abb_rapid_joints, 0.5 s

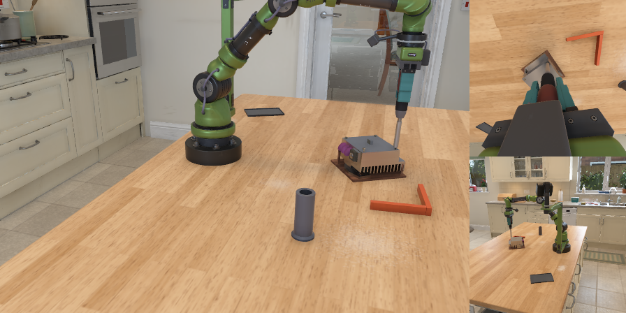R joints 8 37 18 62 -42 101 -29, 513 15 223, 0 0 -100, 10 -100 0, 35. Camera 464 -1164 485, -30 88 -36, 95 32 0
MoveAbsJ [8.2,36.6,18.1,61.6,-42.0,100.6,-28.9], vmax, fine, tool0;
g_MoveTo 34.6;

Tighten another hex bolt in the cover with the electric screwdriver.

MoveAbsJ [8.3,36.8,18.1,62.3,-41.9,100.0,-28.5], vmax, fine, tool0;
g_MoveTo 0.0;
